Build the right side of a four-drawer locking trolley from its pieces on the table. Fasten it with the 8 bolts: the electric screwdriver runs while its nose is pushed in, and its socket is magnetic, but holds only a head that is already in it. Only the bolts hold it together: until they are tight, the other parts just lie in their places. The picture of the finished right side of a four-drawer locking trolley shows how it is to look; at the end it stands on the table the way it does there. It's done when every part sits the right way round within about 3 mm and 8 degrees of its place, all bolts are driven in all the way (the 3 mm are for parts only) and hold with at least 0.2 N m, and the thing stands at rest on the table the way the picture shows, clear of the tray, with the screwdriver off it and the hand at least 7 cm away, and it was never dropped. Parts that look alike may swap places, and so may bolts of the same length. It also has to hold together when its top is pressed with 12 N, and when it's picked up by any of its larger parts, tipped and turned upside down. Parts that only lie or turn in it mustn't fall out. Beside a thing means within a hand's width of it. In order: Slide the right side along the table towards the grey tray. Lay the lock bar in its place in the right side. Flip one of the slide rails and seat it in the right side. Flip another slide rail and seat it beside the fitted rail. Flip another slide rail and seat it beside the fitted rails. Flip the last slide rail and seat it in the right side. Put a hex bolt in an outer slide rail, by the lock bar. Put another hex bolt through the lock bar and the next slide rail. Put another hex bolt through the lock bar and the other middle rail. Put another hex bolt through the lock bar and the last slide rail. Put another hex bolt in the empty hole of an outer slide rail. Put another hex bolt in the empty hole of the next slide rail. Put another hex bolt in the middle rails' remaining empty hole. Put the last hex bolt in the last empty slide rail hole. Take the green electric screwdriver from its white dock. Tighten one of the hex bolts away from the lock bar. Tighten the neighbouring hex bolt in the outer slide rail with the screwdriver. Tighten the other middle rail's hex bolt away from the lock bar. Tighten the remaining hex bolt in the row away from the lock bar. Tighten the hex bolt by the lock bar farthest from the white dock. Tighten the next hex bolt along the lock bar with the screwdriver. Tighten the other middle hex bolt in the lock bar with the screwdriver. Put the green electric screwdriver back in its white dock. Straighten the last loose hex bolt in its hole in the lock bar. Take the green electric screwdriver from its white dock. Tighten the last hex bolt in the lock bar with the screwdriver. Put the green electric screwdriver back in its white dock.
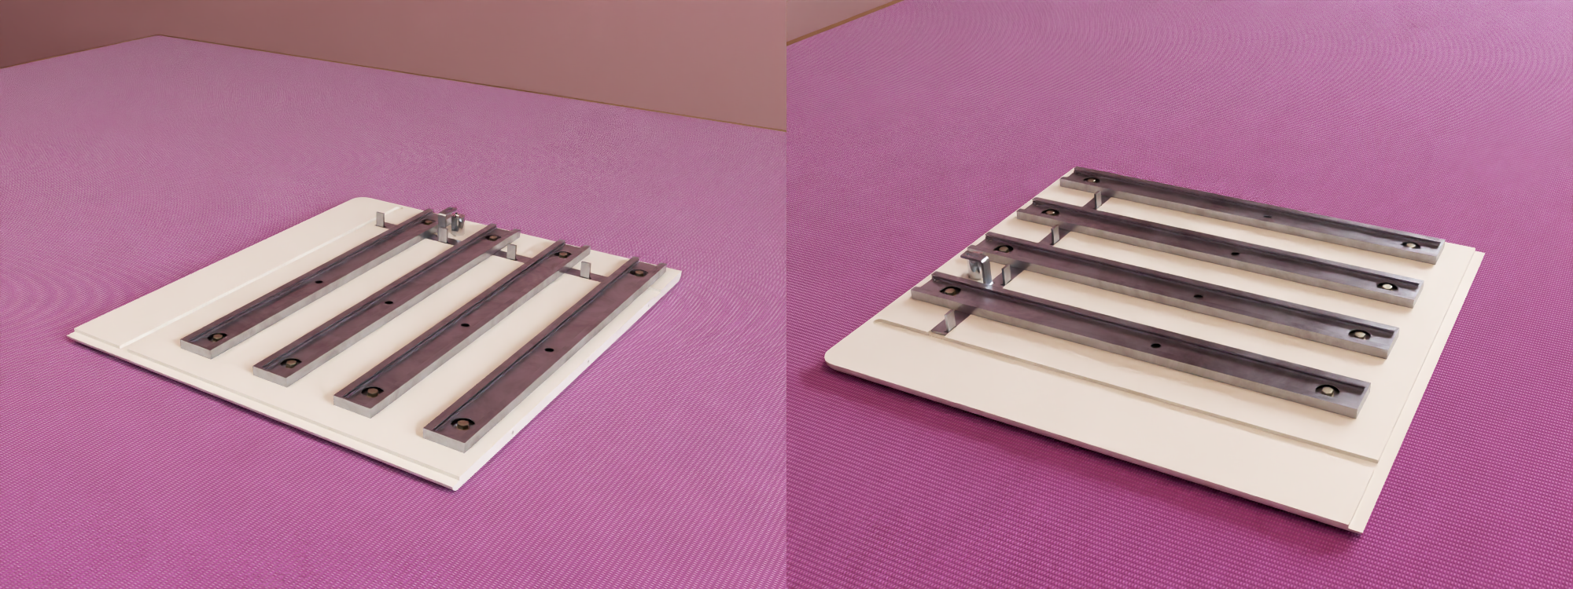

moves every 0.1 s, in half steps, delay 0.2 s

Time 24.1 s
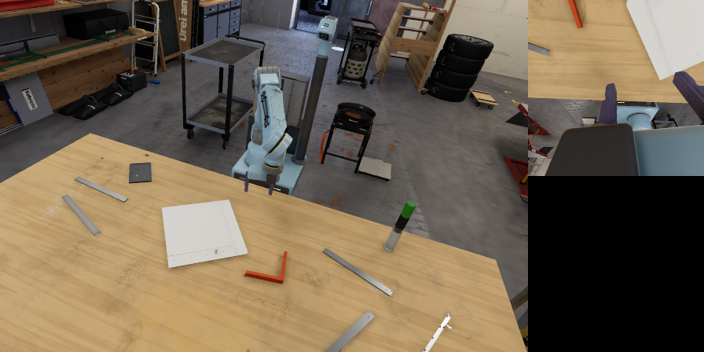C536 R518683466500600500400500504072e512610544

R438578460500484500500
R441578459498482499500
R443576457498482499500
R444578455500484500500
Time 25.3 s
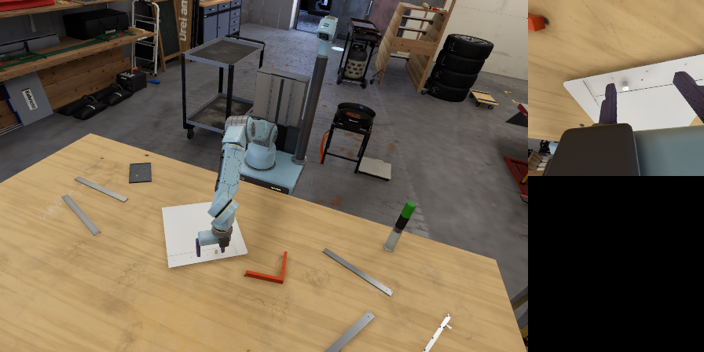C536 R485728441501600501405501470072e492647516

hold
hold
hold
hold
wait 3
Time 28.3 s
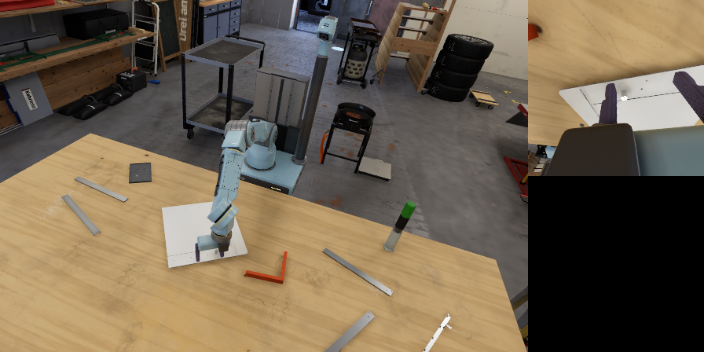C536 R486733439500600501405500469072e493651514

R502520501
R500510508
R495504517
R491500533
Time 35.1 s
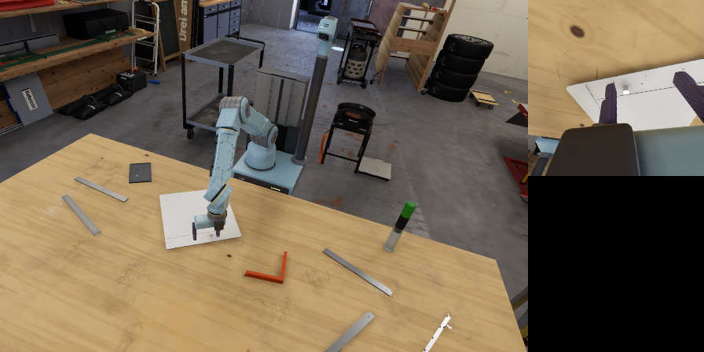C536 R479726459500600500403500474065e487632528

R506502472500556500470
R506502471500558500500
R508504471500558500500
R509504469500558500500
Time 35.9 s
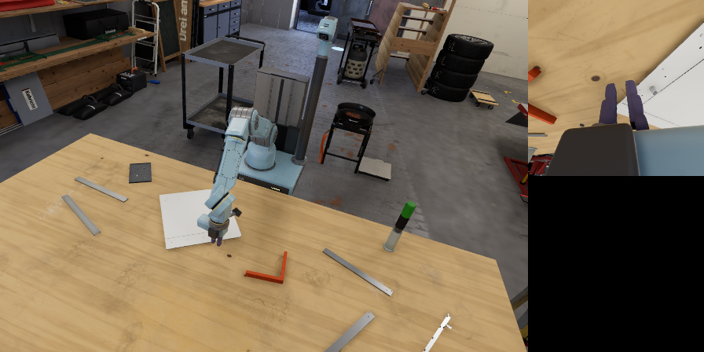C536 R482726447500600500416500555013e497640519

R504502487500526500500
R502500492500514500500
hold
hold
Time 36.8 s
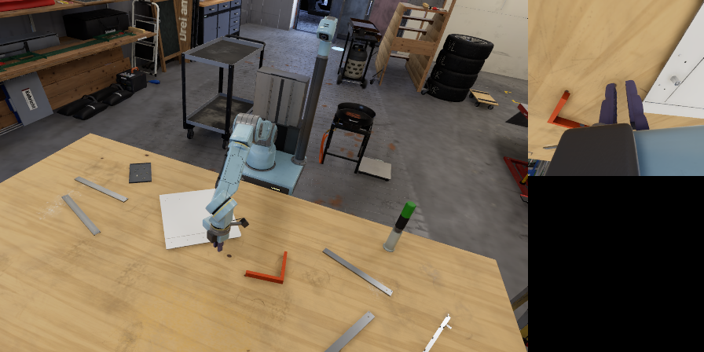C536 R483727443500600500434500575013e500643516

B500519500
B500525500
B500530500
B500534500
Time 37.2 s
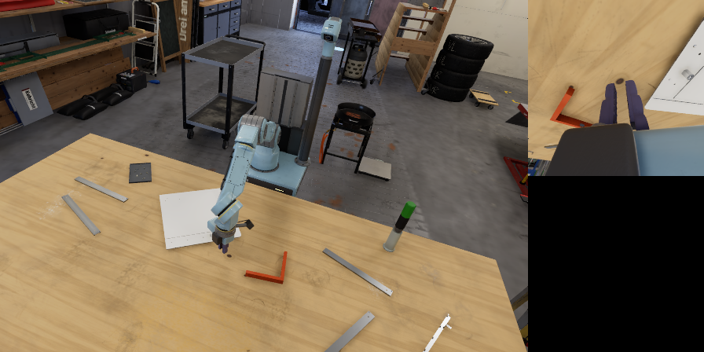C536 R491727441500600500434500575013e507643514

B500540500
B501545500
B501549500
B500553500
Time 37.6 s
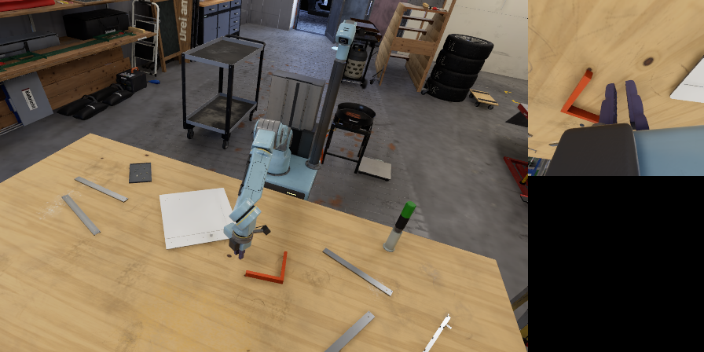C536 R507727435500600500434500575013e523643508

R502500501 B500556500
B500560500
B500563500
B500566500
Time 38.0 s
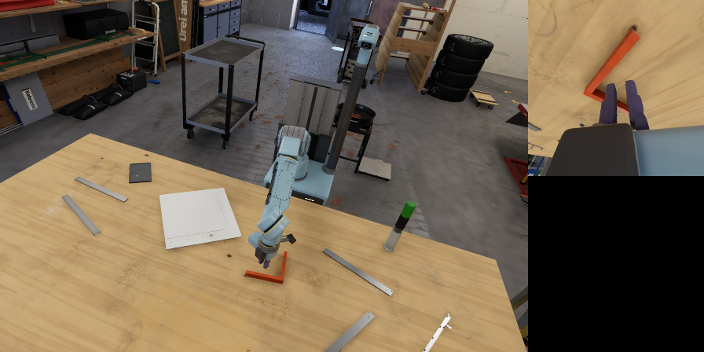C536 R527727427500600500434500575013e540643502

B501568500
B501569500
B500569500
B500570500
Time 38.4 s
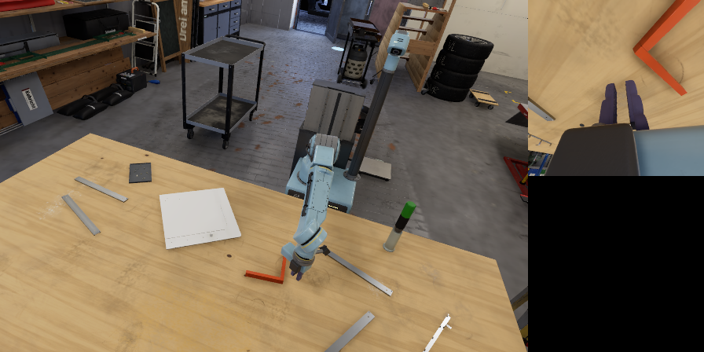C536 R555727417500600500434500575013e567643492

B500570500
B500569500
B500568500
B501567500
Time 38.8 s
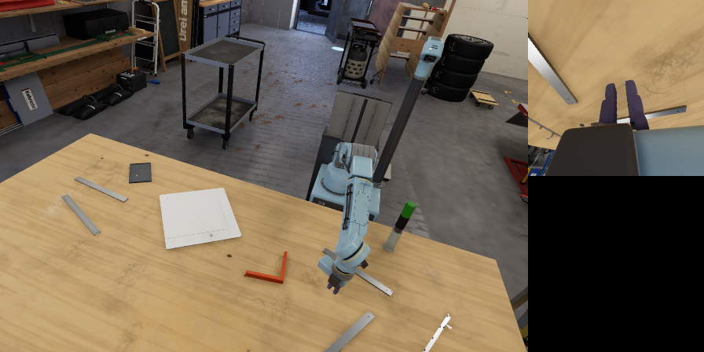C536 R584727407500600500434500575013e597643481

B501565501
B500563500
B500560500
B500558500
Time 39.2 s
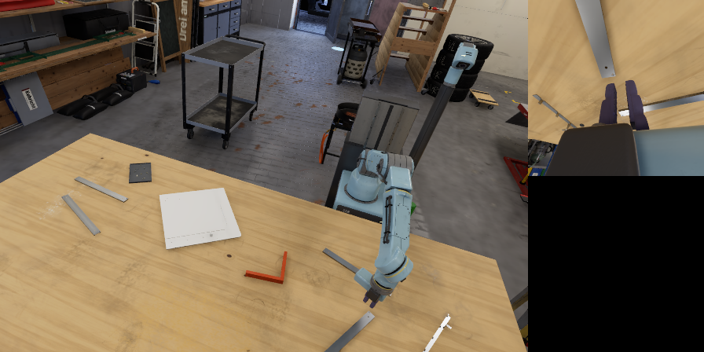C536 R615727396500600500434500575013e631643469

B500554500
B501550500
B501544500
B500539500
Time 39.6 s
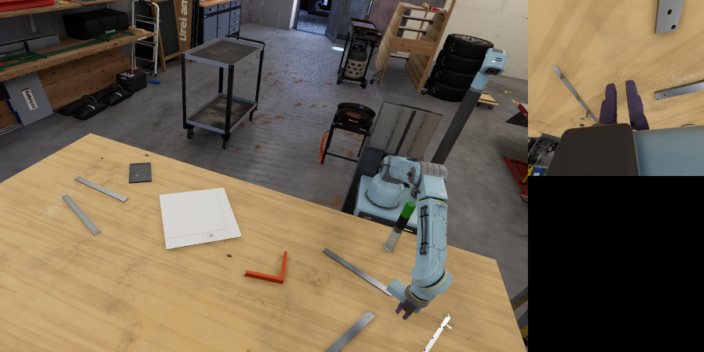C536 R638727387500600500434500575013e653643461

B500534500
B500530500
B500524500
B500518500
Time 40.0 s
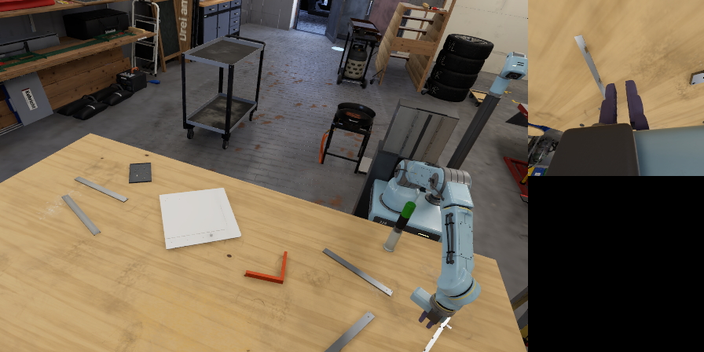C536 R652727382500600500434500575013e668643455

B500512500
B500507500
hold
hold
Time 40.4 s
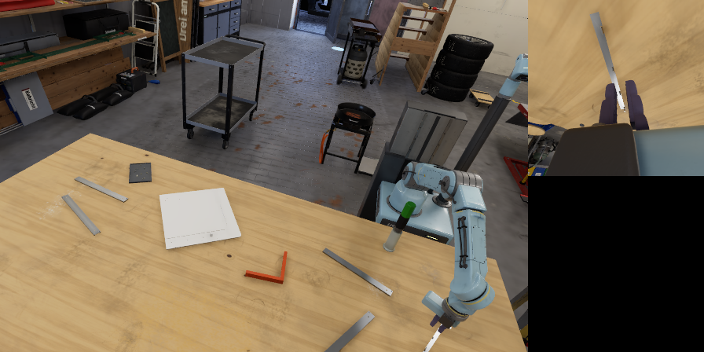C536 R658727380500600500434500575013e674643453

hold
hold
hold
hold
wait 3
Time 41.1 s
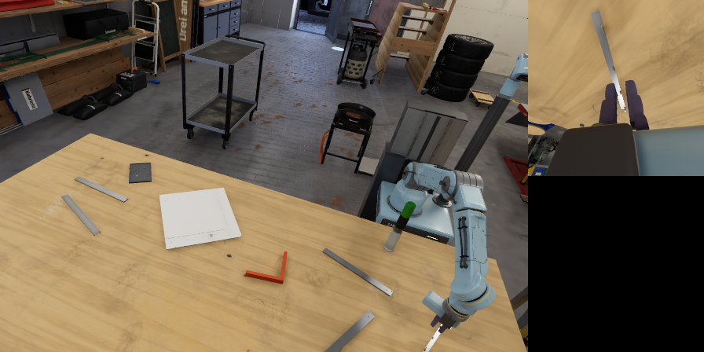C536 R658727380500600500434500575013e674643453

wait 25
R501506498
R502520494
R502530492500498500500
R502530494
R503526497
R501522498
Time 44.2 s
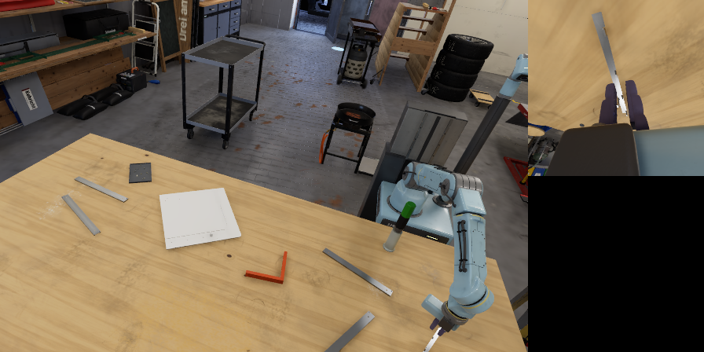C536 R658730379500600500434500575013e674646452

R500520500
R500520500
R500516500
hold
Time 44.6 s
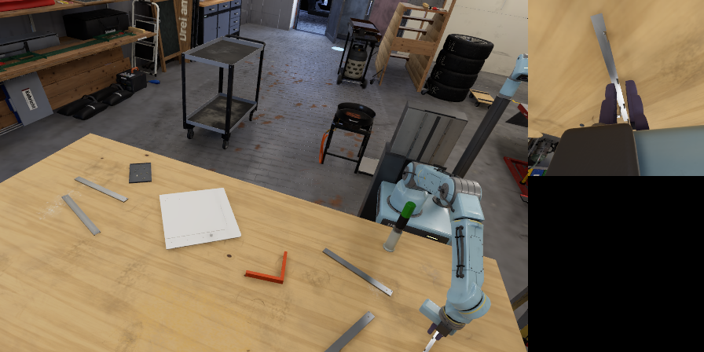C536 R658736379500600500433500575013e673649450

hold
R500498500500500500487
R500500500
hold
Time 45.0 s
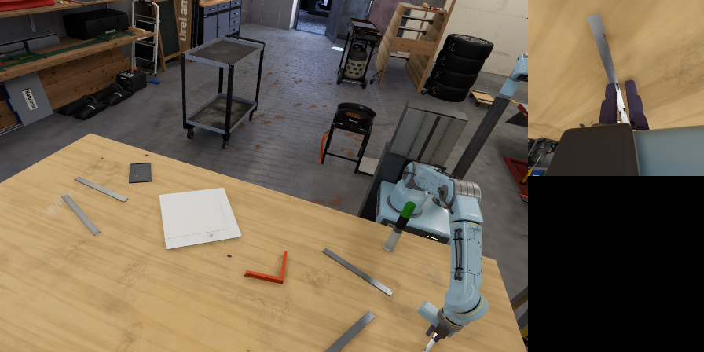C536 R658738379500600500433500575013e673649450

hold
hold
hold
hold
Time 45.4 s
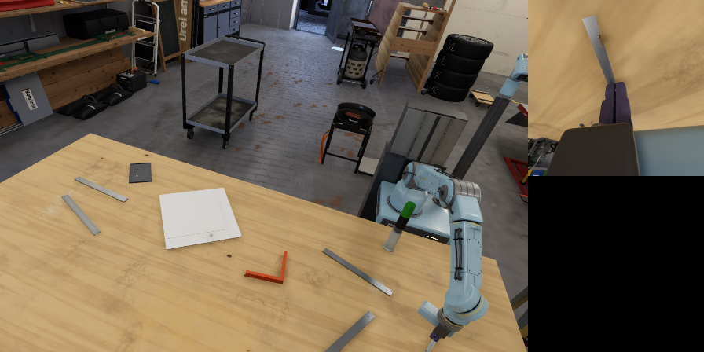C536 R658738379500600500433500574001e673649450

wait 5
R500500500
R500488500
R500470500
R486448506500502500500
R467434516500504500500
R442444530500508500500
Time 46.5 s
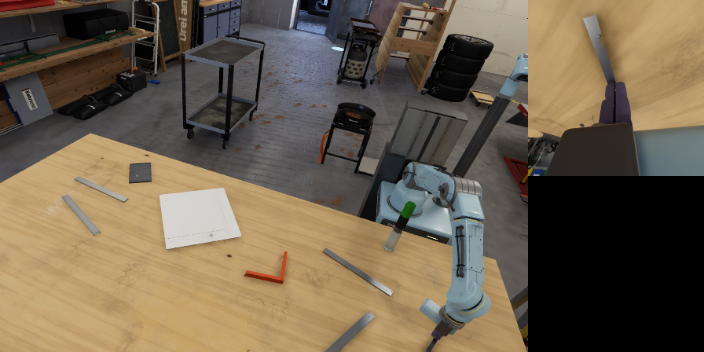C536 R657731379500600500434500575001e673646452

R420470542500512500500
R409490551501514498500
R404494554500514500500
R408496553500512500500
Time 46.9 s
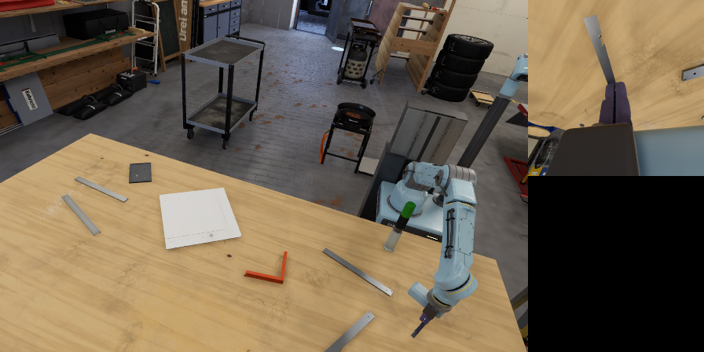C536 R641723388500600500440500580001e665639459

R408498555500514500500
R412498554500514500500
R413498553502512501500
R411496552502514501500
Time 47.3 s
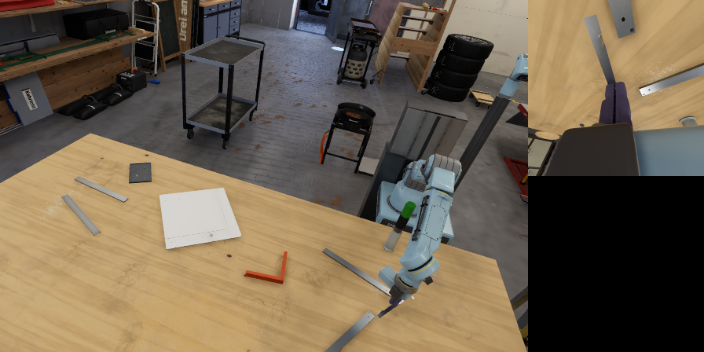C536 R621723400500600500449500586001e656636465

R411498552500514500500
R411498550500514500500
R411498552500514500500
R413498553500512500500
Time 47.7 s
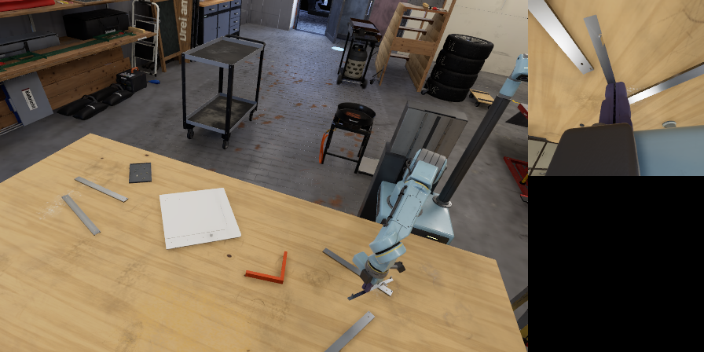C536 R601722411500600500458500591001e646637470

R415496551500512500500
R433498539500510500500
R452500530499508502500
R473502515
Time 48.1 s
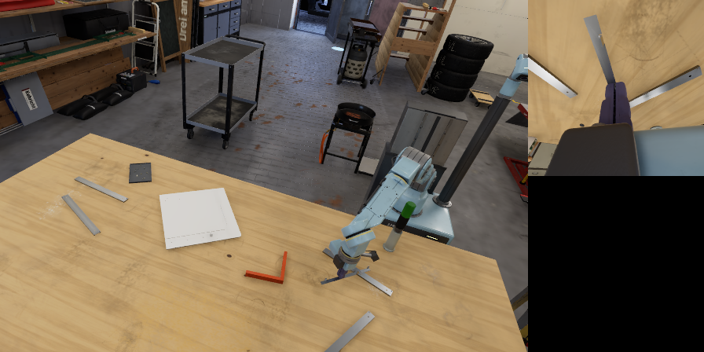C536 R585722421501600500465500594001e639639474

R490500506500502500500
hold
hold
hold
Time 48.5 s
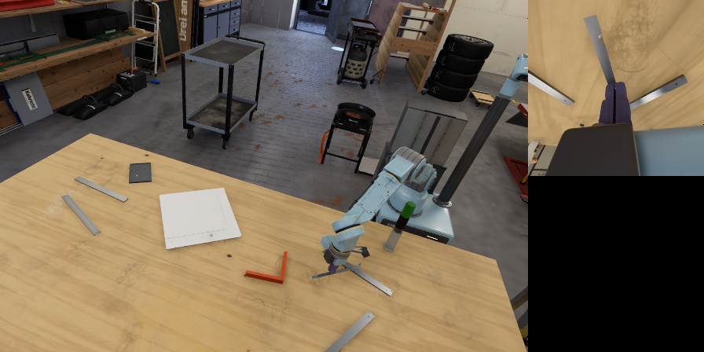C536 R580722424500600500468500595001e635641476

B500498500
R500500500 B500493500
B500485500
B500476500
B500468500
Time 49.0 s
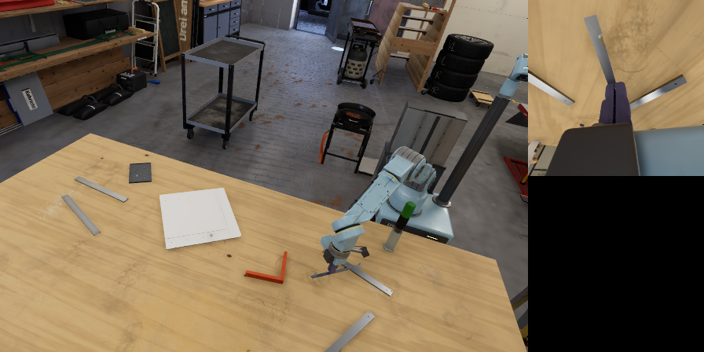C536 R578722425500600500468500595001e633641477

B500462500
B500456500
B499450500
B499445500
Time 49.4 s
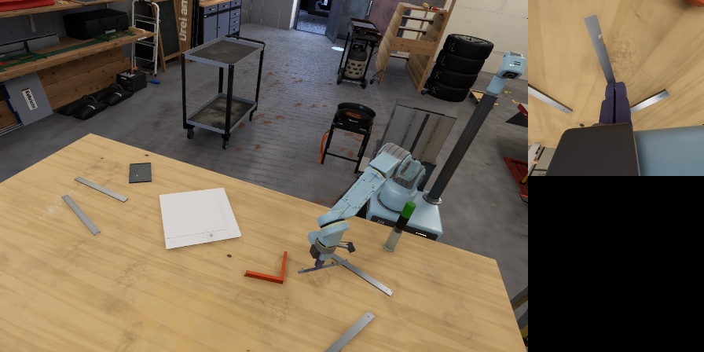C536 R567722429500600500468500595001e622641481

B500440500
B500437500
B500435500
B500433500
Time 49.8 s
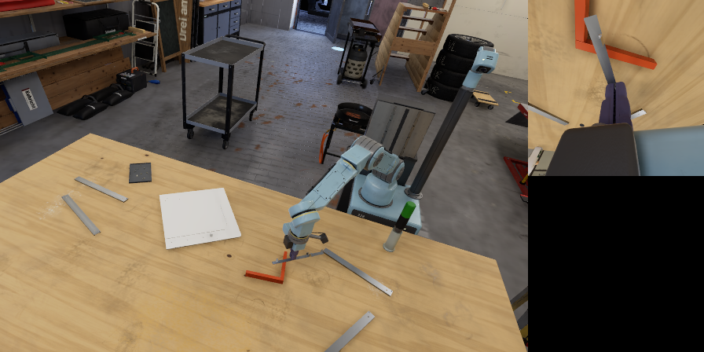C536 R541722438500600500468500595001e593641492

B499433500
B499432500
B500434500
B500437501
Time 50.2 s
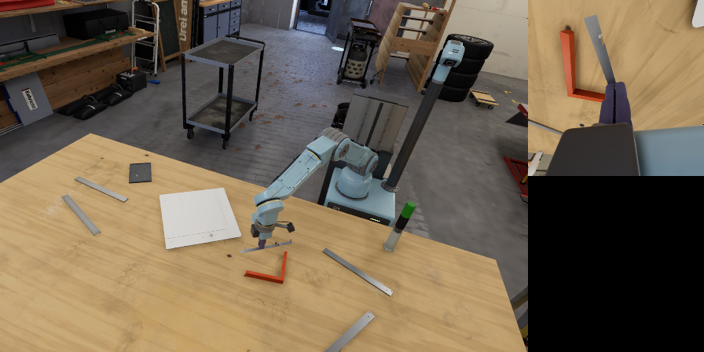C536 R517722447500600500468500595001e572641499

B500440501
B500442500
B499448499
B499453500
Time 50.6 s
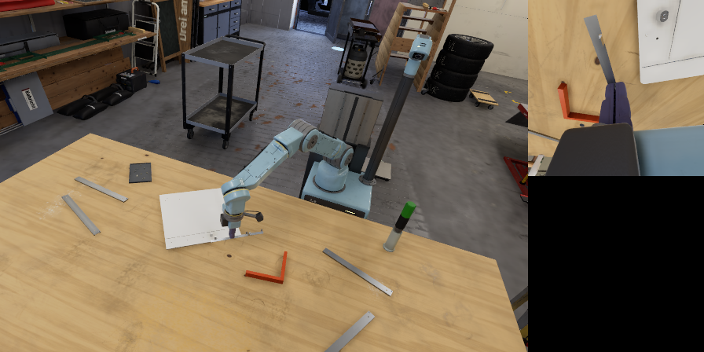C536 R487722457500600500468500595001e539641511

B500460500
B500466500
B500473500
B500481500
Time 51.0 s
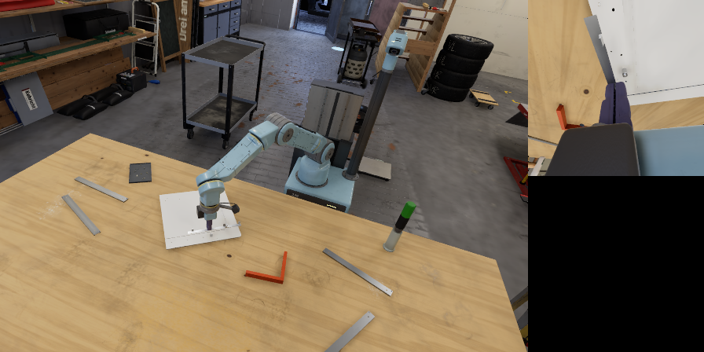C536 R468722464500600500468500595001e522641517

B500489500
hold
hold
hold
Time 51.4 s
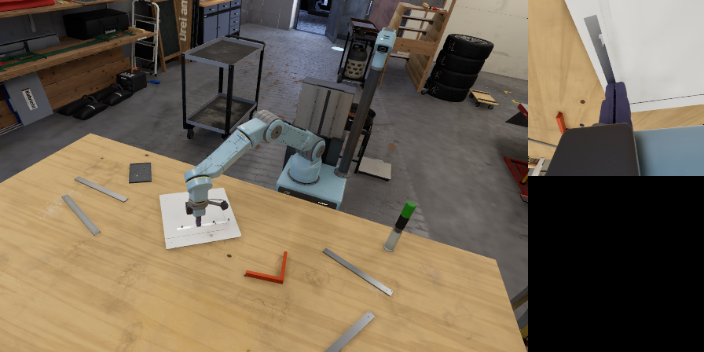C536 R462722467500600500468500595001e517641519

hold
hold
hold
hold
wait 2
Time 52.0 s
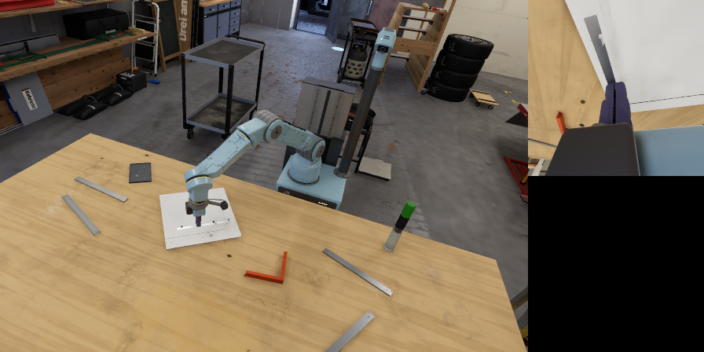C536 R462722467500600500468500595001e517641519

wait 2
R498510501
R495520503
R493528502
R493526502
R491528502
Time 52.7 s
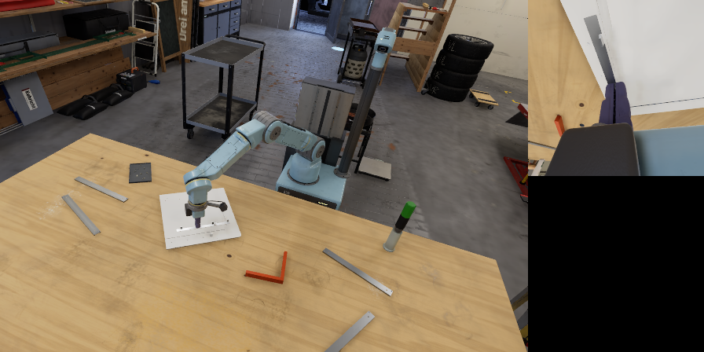C536 R461725467500600500468500595001e516642519

R491526502
R493524502
R495522505
R495516503
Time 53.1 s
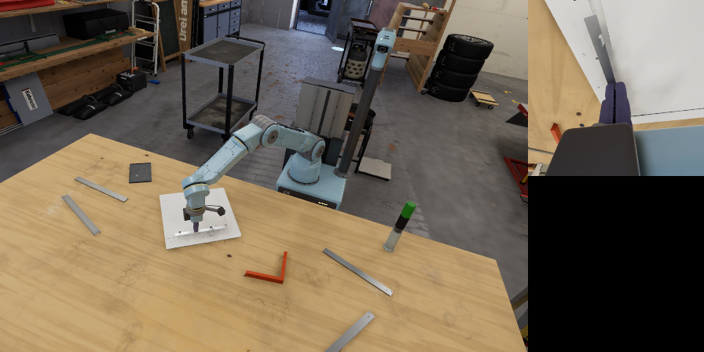C536 R459731468500600500468500595001e514646518

hold
hold
hold
hold
hold
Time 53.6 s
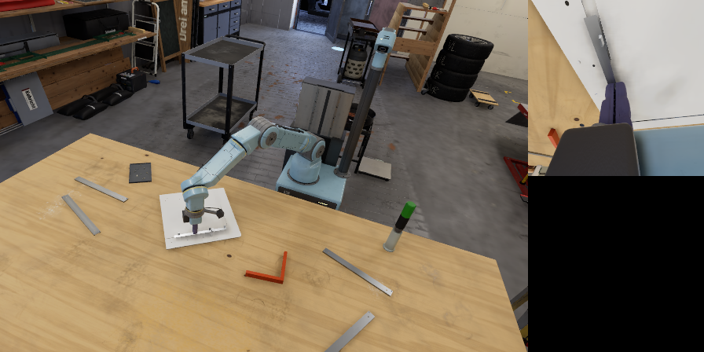C536 R459733468500600500468500595001e513647518

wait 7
R500500500502500501500
R501502502508500502500
R501506502513500504500
R499510502512500503500
R500512500506500502500
R500508500
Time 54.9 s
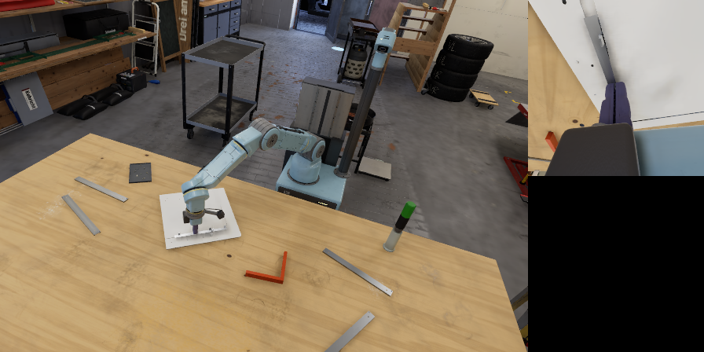C536 R459734468499600505468494595001e514648516

R501504498
R501504496
R501502496
R501502498496500499500
